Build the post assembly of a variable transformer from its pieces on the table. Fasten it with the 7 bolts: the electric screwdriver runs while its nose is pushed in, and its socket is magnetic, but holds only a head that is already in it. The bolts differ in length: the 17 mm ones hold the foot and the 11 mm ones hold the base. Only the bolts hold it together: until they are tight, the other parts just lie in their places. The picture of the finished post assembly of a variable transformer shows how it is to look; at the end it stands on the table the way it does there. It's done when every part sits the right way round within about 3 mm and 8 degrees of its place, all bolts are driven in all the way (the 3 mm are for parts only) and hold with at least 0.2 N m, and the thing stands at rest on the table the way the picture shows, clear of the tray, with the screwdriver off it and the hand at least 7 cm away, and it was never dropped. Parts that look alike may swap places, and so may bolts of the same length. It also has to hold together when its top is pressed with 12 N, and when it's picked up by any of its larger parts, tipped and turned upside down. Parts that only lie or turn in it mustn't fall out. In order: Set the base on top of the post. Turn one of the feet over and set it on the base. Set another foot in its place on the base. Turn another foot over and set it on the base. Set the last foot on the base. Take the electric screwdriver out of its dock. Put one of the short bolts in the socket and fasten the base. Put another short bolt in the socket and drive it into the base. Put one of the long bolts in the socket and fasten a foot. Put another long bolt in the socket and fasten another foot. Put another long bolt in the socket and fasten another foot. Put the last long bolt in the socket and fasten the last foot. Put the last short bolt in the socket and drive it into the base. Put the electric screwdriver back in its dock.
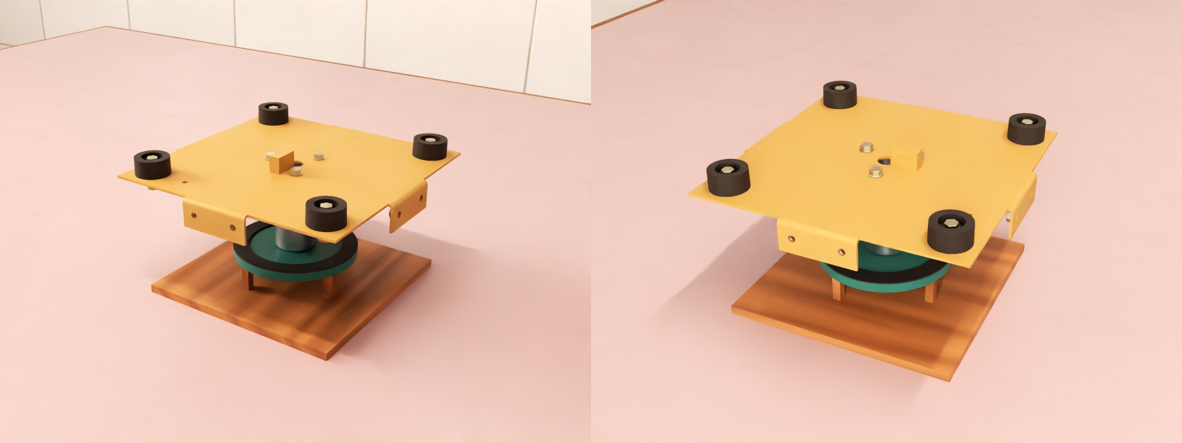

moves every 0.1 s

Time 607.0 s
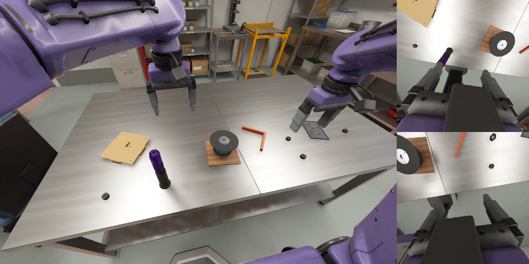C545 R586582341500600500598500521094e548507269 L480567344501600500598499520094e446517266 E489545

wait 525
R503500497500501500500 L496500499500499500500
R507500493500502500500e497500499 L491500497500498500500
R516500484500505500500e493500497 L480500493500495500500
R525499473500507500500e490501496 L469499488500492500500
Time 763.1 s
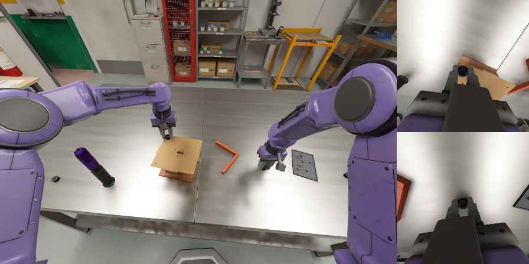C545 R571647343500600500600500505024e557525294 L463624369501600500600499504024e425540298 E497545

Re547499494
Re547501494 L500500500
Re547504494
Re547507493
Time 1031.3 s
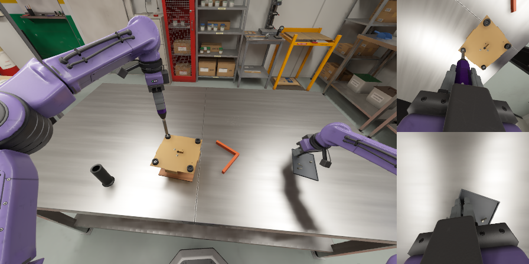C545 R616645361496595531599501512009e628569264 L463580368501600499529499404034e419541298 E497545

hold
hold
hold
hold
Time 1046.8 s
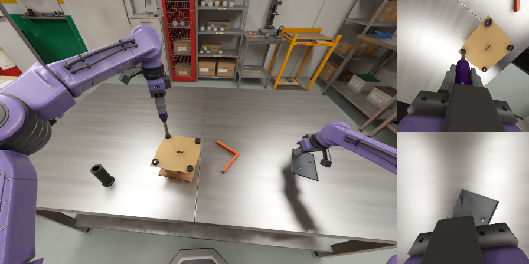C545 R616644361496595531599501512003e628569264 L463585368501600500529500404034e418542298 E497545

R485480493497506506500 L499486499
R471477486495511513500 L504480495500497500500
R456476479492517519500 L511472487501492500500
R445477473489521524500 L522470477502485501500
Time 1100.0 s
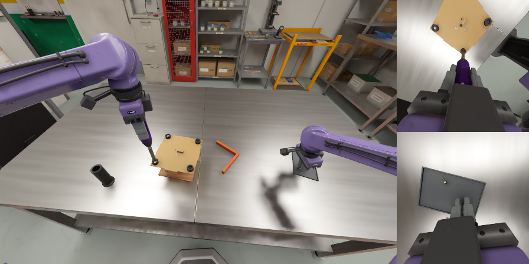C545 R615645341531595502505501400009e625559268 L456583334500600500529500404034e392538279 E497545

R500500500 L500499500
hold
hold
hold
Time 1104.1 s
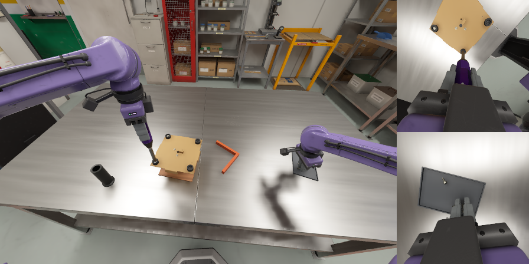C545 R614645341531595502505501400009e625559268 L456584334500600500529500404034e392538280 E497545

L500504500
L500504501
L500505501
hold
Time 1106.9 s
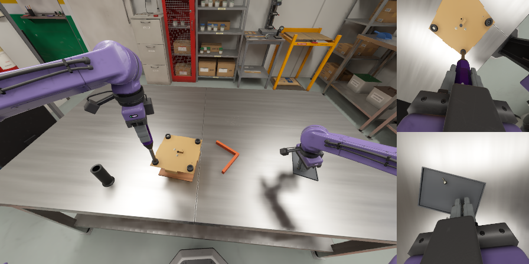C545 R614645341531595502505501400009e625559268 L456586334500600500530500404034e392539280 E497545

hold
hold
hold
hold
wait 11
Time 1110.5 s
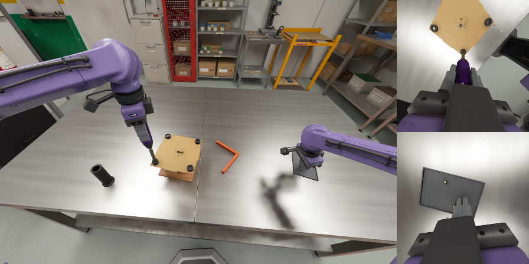C545 R614644341531595503505501400003e625559267 L456585334500600499529499404034e392539280 E497545

R480477496499500509500 L501483499500498500500
R463475491498499516500e505502488 L511474495501492500500
R447475487497498522500 L525467490501483500500e520477497
R435478483496498527500 L542466485501473500500
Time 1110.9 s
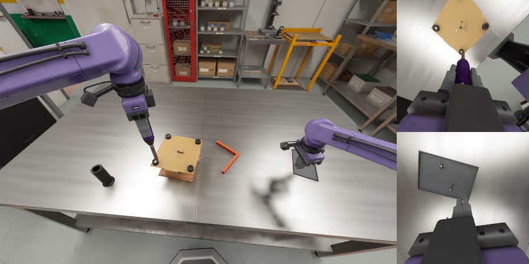C545 R603637338515599501506500400003e627560264 L460578332500600500539500408034e395535279 E497545

R428480483496498530500 L554469481500464500500
R424481483496498532500e504510493 L562475478500458500500
R422482482496498533500 L566479476500454500500
R422484481496498533500 L569484475500453500500e557467488
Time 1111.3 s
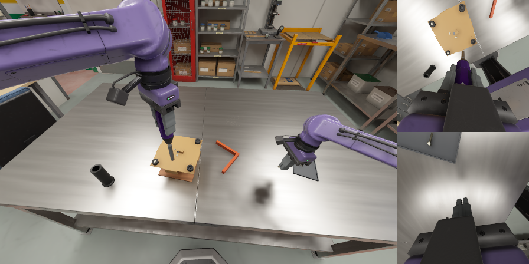C545 R580631333483598497508498400003e628562261 L479570326500600499574500433034e409523276 E497545

R423485480496498533500 L570489476500452499500
R424486481497498533500 L570495476500453499500
R425486481497498532500 L568500477501454499500
R426486481498498532500 L561505480501460500500
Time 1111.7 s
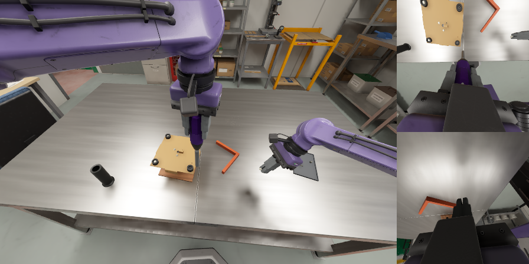C545 R557627327452587492512498401003e628564261 L500568320500600500597500476034e427514272 E497545

R426487480498499532500 L551510483501466500500e547492490
R426487481498499531500 L536512489500476500500
R426487482498499530500e496504515 L521513494500485499500
R428487483498499528500 L510509497
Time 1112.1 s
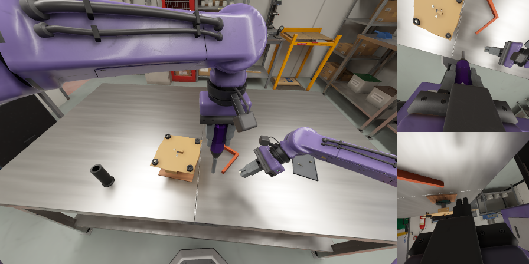C545 R534623321427567489514499401003e627564264 L511572316500600500600500502034e440513270 E497545

R432488484498500526500 L503505499
R441490486499500522500
R451493489499501518500
R464496492499501512500
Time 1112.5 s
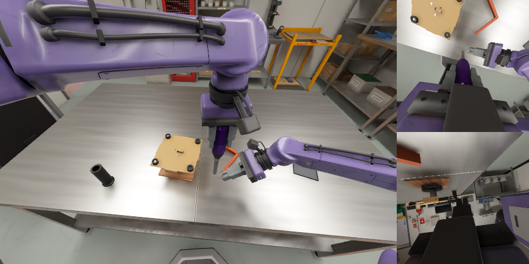C545 R517619317414549487515501401003e624564272 L511573316501600500600499504034e441513270 E497545

R475498495500501507500
R485499497
R492500498500500502500
hold
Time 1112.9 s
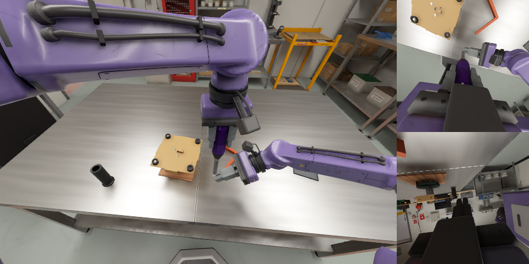C545 R512619316412545488514501401003e623564275 L511573316501600500600499504034e441513270 E497545

hold
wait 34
L500499499
L500501499
L500503498
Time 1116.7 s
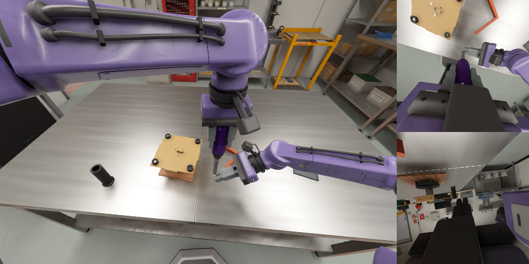C545 R512619316412545487515501401003e623564275 L511573316501600500600499504034e440513270 E497545

L499505499
L499506499
R500499500 L500506500
L500505500
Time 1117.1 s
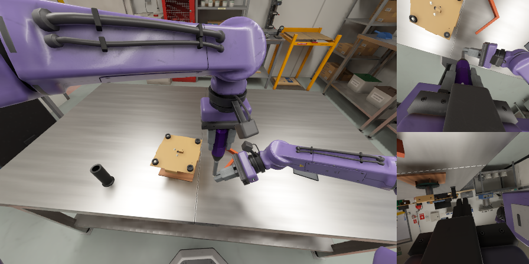C545 R512619316412545487515501401003e623564275 L511575316501600500600499504034e440513270 E497545

hold
L500502500500502500500
L500501500500509500500
L500501499500517500500
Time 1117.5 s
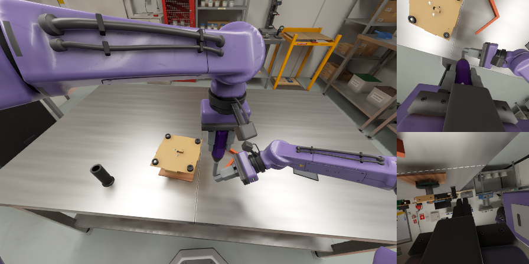C545 R512619316412545487515501401003e623564275 L511576316501600500600499501034e440513270 E497545

L500500499500522500500
L500500499500525500500
L499500500500526500500
L499500500500526500500
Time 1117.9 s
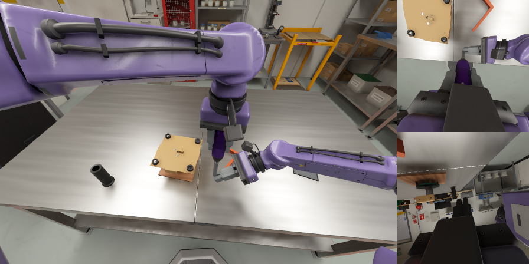C545 R512619316412545487515501401003e623564275 L512576316501600500597499477034e438514273 E497545

L499500500500526500500e492508515
L500500500500526500500
L500500500500526500500
L499500500500526500500
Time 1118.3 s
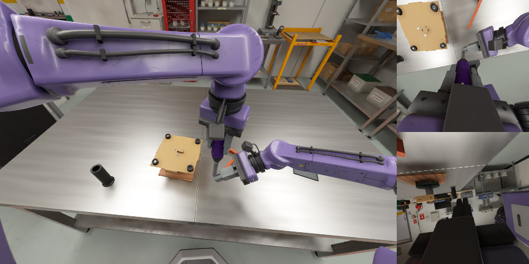C545 R512619316412545487515501401003e623564275 L512577316501600500587499451034e436517277 E497545

L499499500500526500500
L499498500500525500500
L499498500500526501500
L500498500500526501500
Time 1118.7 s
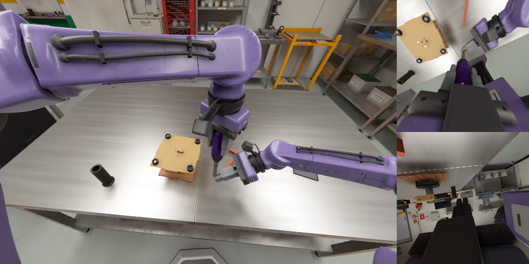C545 R512619316411545488514501401003e623565275 L512577315501600500570499429034e434519280 E497545

L500498500500526501500e496510513
L500498500500526500500
L499498500500526500500
L499499500500524500500
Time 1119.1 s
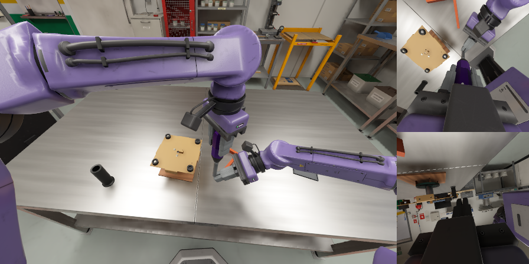C545 R512619316411545488515501401003e623565275 L512577315501600500548500412034e433522284 E497545

L499499500500519500500
L500500499500513500500
L500502500500508500500
L500501500500505500500
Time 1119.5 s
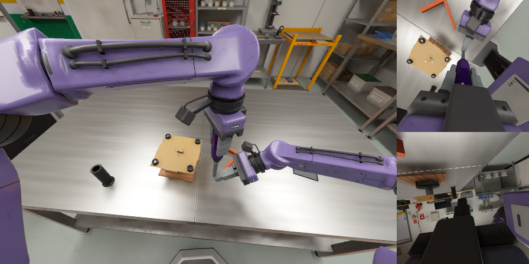C545 R512620316412545487515501401000e623565275 L512577315501600500532499405034e432524286 E497545

hold
hold
hold
hold
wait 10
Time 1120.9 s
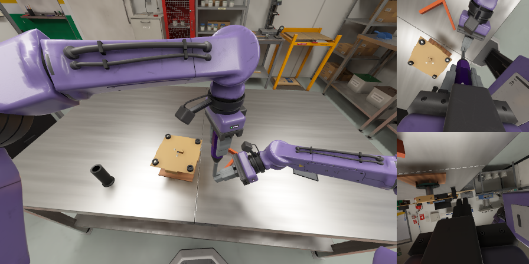C545 R512620316412545487515501401003e622564276 L512577315500600499530499404034e432524286 E497545

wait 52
R500499499500500500514
R500499500500500500511
hold
hold
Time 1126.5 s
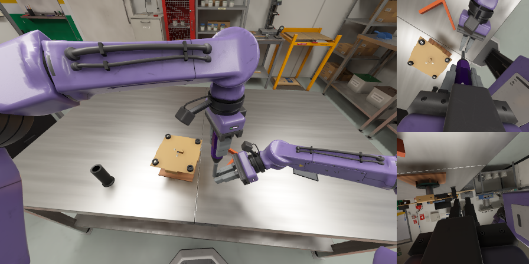C545 R512619316412545487515501401014e623564275 L512578315500600499530499404034e432524286 E497545

R502500500 L498496499
R507500501 L494492499
R517500503 L488488503
R531500506499501497500e511510478 L482483515
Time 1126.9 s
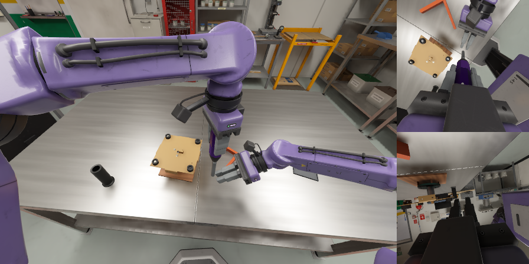C545 R515619317412545488515501401014e623565274 L510576315501600499530499404034e431524286 E497545

R544502509498501493500 L478481531
R556504512496503487500 L477481549e499509510
R564507515495504482497e512510471 L478485561
R569509517494505478507 L481491569
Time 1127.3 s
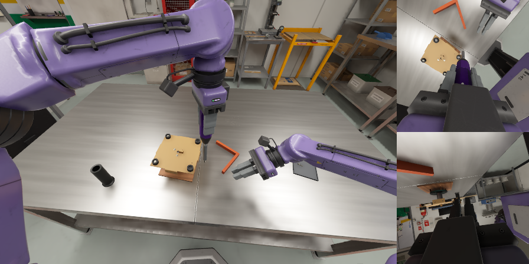C545 R531621320418556489511496401011e628568265 L503571330501600499530499404034e430526288 E497545

R572511518493506475500 L483498572e521522522
R572512518493507473500 L486505571
R573512518493508472500 L489511566
R573511519494509471500 L492516555
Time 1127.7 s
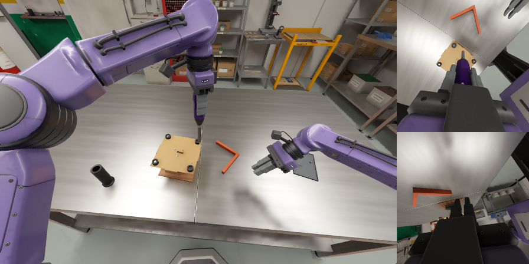C545 R553624326434575489502487401011e629571259 L499572351501600498530498404034e437533294 E497545

R574511520495510471500 L495518542
R575513519495511470500 L497517527
R575514518496511470500 L498514515
R575515518497511470500 L499509506
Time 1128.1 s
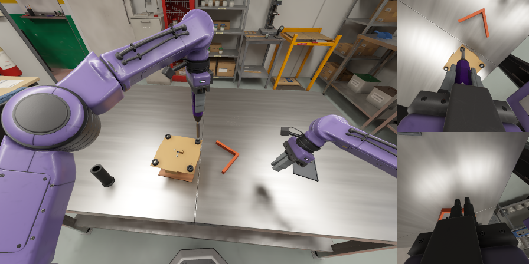C545 R575628332458590491486484402011e629570259 L498577360501600499530499405034e443539298 E497545

R575514519498512470500
R576514520499512470500 L500501500
R575514520500512471500
R572515520501512472500
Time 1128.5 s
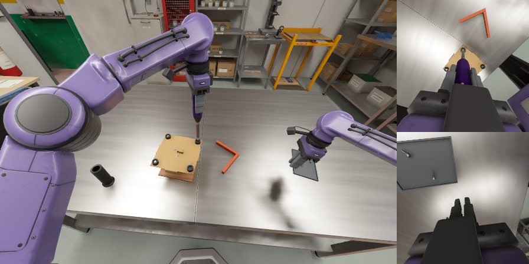C545 R598633338486599494470490405011e628566261 L498578361501600499530499405034e443540299 E497545

R565515519501511474500
R555516516502509478500
R542516512502507483500
R527514508502504488500
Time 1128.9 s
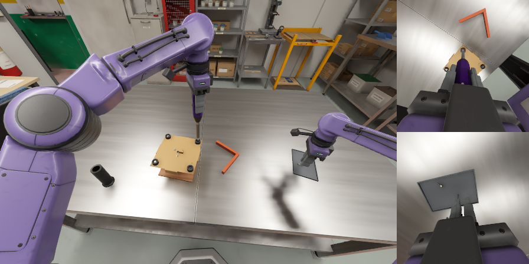C545 R614638343507600495460498409011e626562265 L498578361500600499530499404034e443540298 E497545

R516511505501503493500e498501506
hold
R503503501
hold
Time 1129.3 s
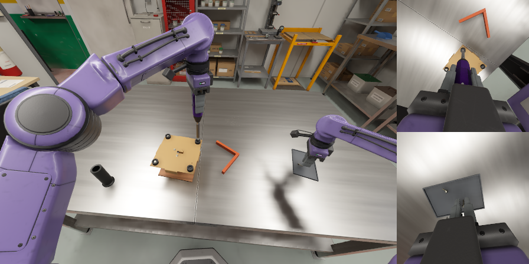C545 R617640344511599496458501409011e626562267 L498578361500600499530499404034e443540298 E497545

hold
hold
hold
hold
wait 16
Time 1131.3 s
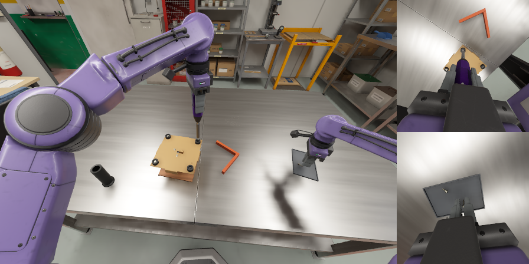C545 R617640344511599496458501409011e626562267 L498578361501600499530499404034e443540298 E497545

hold
hold
hold
hold
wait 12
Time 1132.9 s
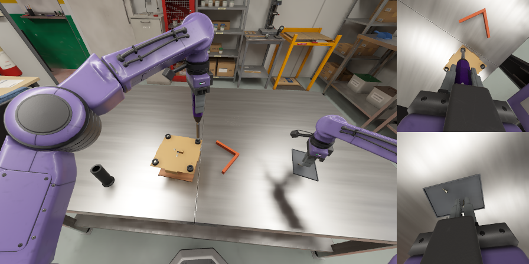C545 R617640344511599496458501409011e626562267 L498578361501600499530499404034e443540298 E497545

hold
hold
hold
hold
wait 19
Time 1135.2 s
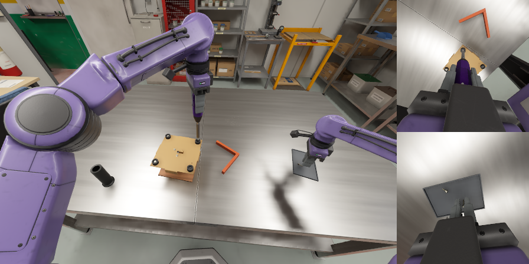C545 R617640344511599496458501409011e626562267 L498578361501600499530499404034e443540298 E497545

hold
hold
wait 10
R500501500500503500500
R499503500500508500500
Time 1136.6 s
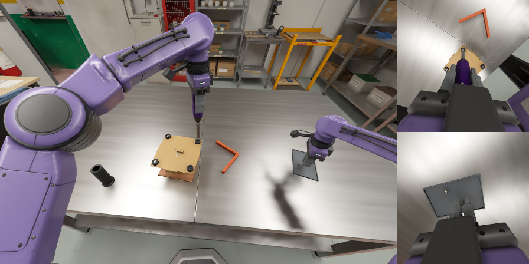C545 R617640344511599496457501410011e626562267 L498578361500600499530499404034e443540298 E497545

R499505500500509500500
R500506500
R500507500
R500507500
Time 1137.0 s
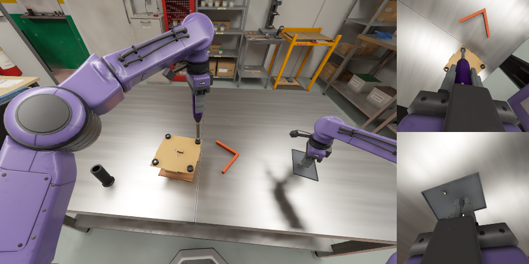C545 R617642344511599495450501413011e625561268 L498578361501600499530499404034e443540298 E497545

R500508500
R500507500
R500507500
R499506499
